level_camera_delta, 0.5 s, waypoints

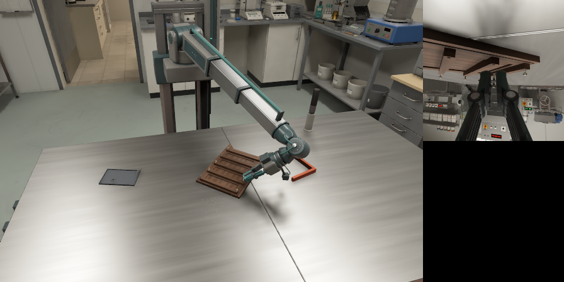R 146 723 847, -77 64 4, 0 6 -100, 6. Base. Camera 773, 0 55 84, 100 0 0

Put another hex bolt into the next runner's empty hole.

R499508501500500500494 B500500500
